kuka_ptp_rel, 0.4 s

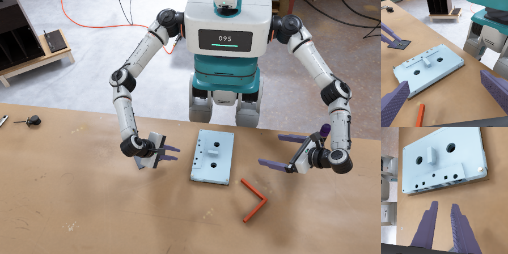R joints 68 31 -70 59 -74 99 -43, 475 -163 95, -43 44 -79, 81 -21 -55, 24. L joints 62 39 -50 55 118 -111 81, 466 215 190, -43 -73 -53, -86 51 0, 128. Torso joints 357. Base. Camera 1151 72 1210, -59 -14 -80, -16 99 -5

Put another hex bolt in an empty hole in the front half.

R: PTP_REL {A1 -0.72, A2 1.91, A3 0.70, A4 -1.95, A5 -0.39, A6 3.28, A7 -19.87}
R: GRIP(26.6)
L: PTP_REL {A1 -0.01, A2 0.02, A3 0.01, A4 0.09, A5 0.01, A6 0.03, A7 0.06}
